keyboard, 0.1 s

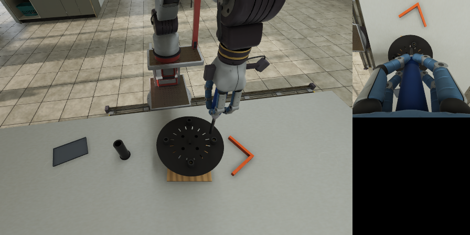R 104 331 296, -2 100 0, 21 0 -98, 3, tips 19 -9 146, 18 10 146, -18 10 146, -18 -9 146. Base. Camera 672, -2 78 62, 100 3 0

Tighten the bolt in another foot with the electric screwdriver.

> f2 s1 q2 x3 index 0 0 1 middle 0 0 1
